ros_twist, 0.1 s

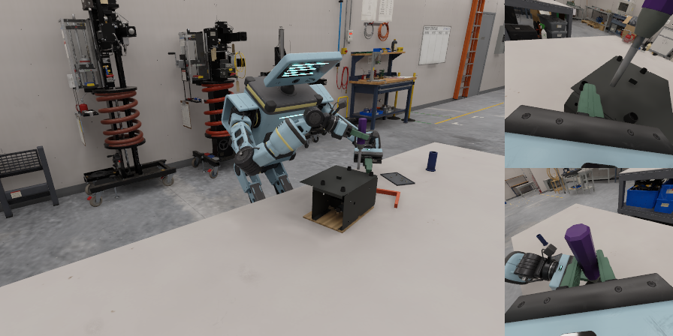R 631 -32 313, 53 76 -38, 82 -57 0, 28. L 643 5 168, 64 -71 -31, -74 -67 0, 0. Base. Camera 1378 -1003 624, -80 50 -35, 54 84 -4

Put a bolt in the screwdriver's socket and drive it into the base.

right_twist: {linear: {x: 0.000, y: 0.000, z: 0.000}, angular: {x: 0.00, y: 0.00, z: 0.00}}
right_gripper: {position: 0.000}
left_twist: {linear: {x: 0.000, y: 0.000, z: 0.000}, angular: {x: 0.00, y: 0.00, z: 0.00}}
left_gripper: {position: 0.000}
cmd_vel: {linear: {x: 0.000, y: 0.000}, angular: {z: 0.00}}
